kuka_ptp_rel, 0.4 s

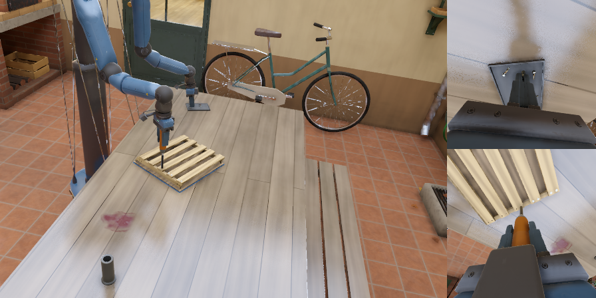R joints 10 19 79 0 -98 -72, 548 -303 205, 0 0 -100, 88 -48 0, 30. L joints 47 -6 75 4 -62 -28, 302 436 17, 14 5 -99, -36 93 0, 2. Torso joints 845. Base. Camera 1273 -1474 1065, -30 79 -54, 90 42 12

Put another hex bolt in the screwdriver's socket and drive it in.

R: PTP_REL {A1 -0.06, A2 0.16, A3 -1.55, A4 0.01, A5 1.31, A6 0.06}
R: GRIP(0.8)
L: PTP_REL {A1 -0.19, A2 0.06, A3 -0.05, A4 -0.10, A5 -0.02, A6 0.23}
L: GRIP(0.3)
